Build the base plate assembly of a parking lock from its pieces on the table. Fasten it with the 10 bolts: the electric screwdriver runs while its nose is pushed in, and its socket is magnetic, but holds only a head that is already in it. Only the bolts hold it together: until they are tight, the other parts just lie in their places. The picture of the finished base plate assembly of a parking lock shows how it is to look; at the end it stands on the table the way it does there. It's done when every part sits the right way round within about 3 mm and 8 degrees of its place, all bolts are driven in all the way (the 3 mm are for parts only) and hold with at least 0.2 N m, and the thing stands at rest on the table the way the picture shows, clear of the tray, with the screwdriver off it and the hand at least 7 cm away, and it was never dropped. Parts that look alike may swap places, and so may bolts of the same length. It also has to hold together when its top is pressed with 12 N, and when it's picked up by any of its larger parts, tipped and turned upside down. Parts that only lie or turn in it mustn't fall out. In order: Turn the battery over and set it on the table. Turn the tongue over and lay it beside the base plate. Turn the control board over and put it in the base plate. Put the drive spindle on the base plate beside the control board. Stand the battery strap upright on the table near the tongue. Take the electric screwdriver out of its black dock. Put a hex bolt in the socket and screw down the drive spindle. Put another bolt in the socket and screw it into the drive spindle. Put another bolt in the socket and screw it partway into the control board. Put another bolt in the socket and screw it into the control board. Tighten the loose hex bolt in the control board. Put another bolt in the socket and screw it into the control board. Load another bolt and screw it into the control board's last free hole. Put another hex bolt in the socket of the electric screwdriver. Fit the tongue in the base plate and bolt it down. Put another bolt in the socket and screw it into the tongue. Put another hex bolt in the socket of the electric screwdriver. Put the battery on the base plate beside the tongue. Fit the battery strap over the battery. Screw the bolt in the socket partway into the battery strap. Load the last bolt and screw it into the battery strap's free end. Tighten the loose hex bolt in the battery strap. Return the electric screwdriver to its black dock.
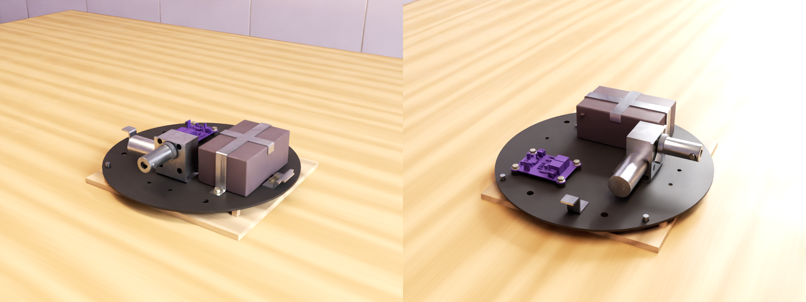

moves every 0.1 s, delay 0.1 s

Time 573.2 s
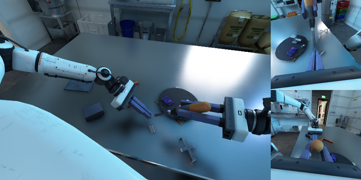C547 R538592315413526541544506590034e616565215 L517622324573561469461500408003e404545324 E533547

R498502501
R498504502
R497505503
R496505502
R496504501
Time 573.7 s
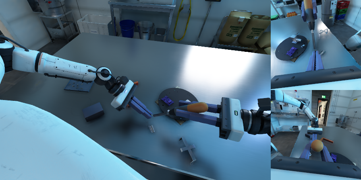C547 R536594316413526541544507590034e615566216 L517622324573561469461500408003e404545324 E533547

R497503501
R497504501 L501499499500500500509
R497504502 L502498499500500499509
R497504502
R497503501
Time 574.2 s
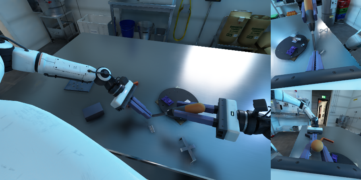C547 R535596317412526541544507590034e614567217 L516623324573562470462500408003e404544324 E533547

hold
hold
hold
R499500500
R500497499
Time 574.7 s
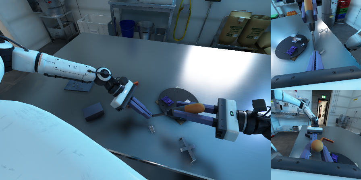C547 R535596317413526541544507590034e614567217 L516623324573562470462500408003e404544324 E533548

R502494498
R503491498 L502498499
R503490499
R503491499
hold
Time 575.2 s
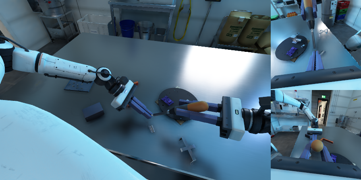C547 R537592316413527541544507590034e615565216 L517622324573561469461500408003e404545324 E533547

R501497500
hold
hold
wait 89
R500501500
R500503499
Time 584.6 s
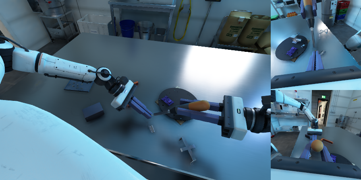C547 R537591316413526541544507590034e616565216 L517623324573561469461500408003e404545324 E533548

R499506499
R499507499
R498507500
R497505501
R496504501
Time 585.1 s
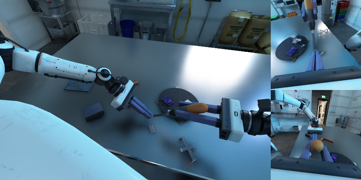C547 R537595316413526541544507590034e615566216 L517623324573561469461500408003e404545324 E533548

R497504501
R497504501
R497504501
R498504501 L502497499500500499509
L502497498500500499509
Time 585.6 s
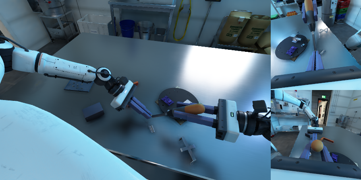C547 R535596316413526541544507590034e614567217 L516623324573562470462500408003e404545324 E533548

R498501500
hold
R499500500
R501498499
R503494499
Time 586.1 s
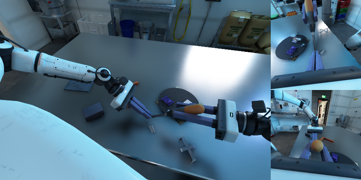C547 R535597316413526541544507590034e614567217 L516623324573562470462500408003e404544323 E533547

R505490499
R505489499
R502491499
R500494500
hold
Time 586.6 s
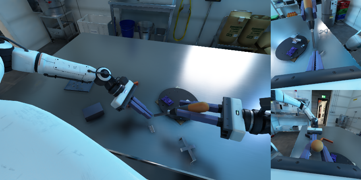C547 R537593316413527541544506590034e616565216 L517622324573561470462500408003e404545324 E533547

R500498500
hold
hold
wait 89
R500500500
R499501500
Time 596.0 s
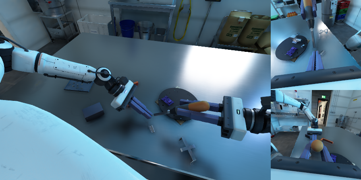C547 R537592316413526541544506590034e616565216 L517622324573561470462500408003e404545324 E533548

R497502499
R495504500
R493506501 L500499500
R494506502
R496505502
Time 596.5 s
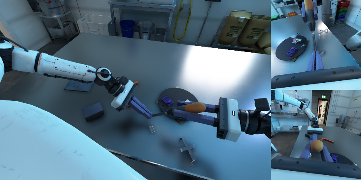C547 R535594316413526541544507590034e615566217 L516623324573561470462500408003e404545323 E533547

R495506501
R494507501
R495506501
R496505501 L504496499500501499509
hold
